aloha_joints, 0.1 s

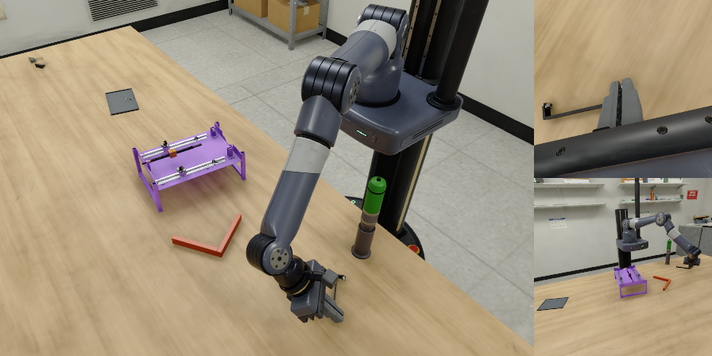R joints -26 89 37 41 72 -127, 517 373 22, -44 48 -76, 74 67 0, 2. Torso joints 590. Base. Camera 929 663 842, -45 -59 -67, -80 60 1
[-0.445, 1.560, 0.653, 0.715, 1.260, -2.210, 0.02, 0.590, 0.000, 0.000, 0.000]

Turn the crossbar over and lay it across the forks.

[-0.446, 1.543, 0.662, 0.714, 1.266, -2.204, 0.00, 0.590, 0.000, 0.000, 0.000]
